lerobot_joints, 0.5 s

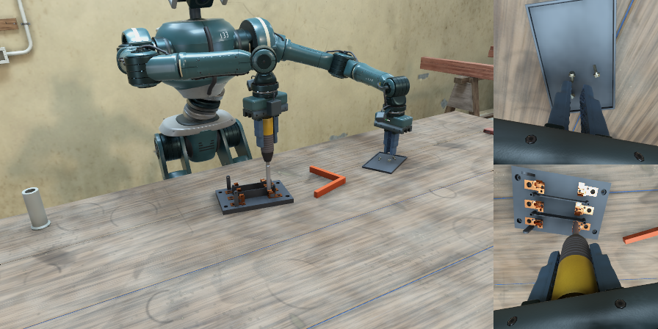R joints 92 9 -89 72 -89 91 -126, 509 4 180, 0 0 -100, -18 98 0, 35. L joints 50 62 -53 75 -107 86 -76, 480 472 41, 0 0 -100, -99 -10 0, 13. Torso joints 356. Base. Camera 1364 -434 529, -84 37 -40, 43 90 -6
{"right_j1.pos": 91.7, "right_j2.pos": 8.7, "right_j3.pos": -89.3, "right_j4.pos": 72.4, "right_j5.pos": -88.5, "right_j6.pos": 91.4, "right_j7.pos": -126.4, "right_grip.pos": 31, "left_j1.pos": 50.1, "left_j2.pos": 61.6, "left_j3.pos": -53.1, "left_j4.pos": 74.7, "left_j5.pos": -107.2, "left_j6.pos": 86.0, "left_j7.pos": -76.1, "left_grip.pos": 12, "t1.pos": 355.6, "forward.pos": 0.0, "left.pos": 0.0, "turn_left.pos": 0.0}

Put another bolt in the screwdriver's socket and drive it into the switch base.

{"right_j1.pos": 91.5, "right_j2.pos": 8.6, "right_j3.pos": -89.4, "right_j4.pos": 72.6, "right_j5.pos": -88.7, "right_j6.pos": 91.2, "right_j7.pos": -126.2, "right_grip.pos": 18, "left_j1.pos": 50.1, "left_j2.pos": 61.6, "left_j3.pos": -53.1, "left_j4.pos": 74.7, "left_j5.pos": -107.2, "left_j6.pos": 86.0, "left_j7.pos": -76.2, "left_grip.pos": 12, "t1.pos": 355.5, "forward.pos": 0.1, "left.pos": 0.0, "turn_left.pos": 0.0}
